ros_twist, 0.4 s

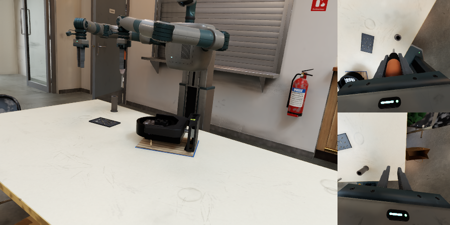R 516 -514 268, 0 0 -100, -18 -98 0, 27. L 439 -209 294, -1 0 -100, -84 -55 1, 35. Base. Camera 1600 1007 475, -78 -57 -26, -60 79 8

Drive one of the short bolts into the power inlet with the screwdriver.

right_twist: {linear: {x: 0.000, y: 0.002, z: 0.001}, angular: {x: -0.01, y: 0.00, z: 0.00}}
right_gripper: {position: 0.027}
left_twist: {linear: {x: -0.001, y: 0.002, z: 0.000}, angular: {x: 0.00, y: 0.00, z: 0.00}}
left_gripper: {position: 0.025}
cmd_vel: {linear: {x: 0.003, y: 0.211}, angular: {z: -0.006}}
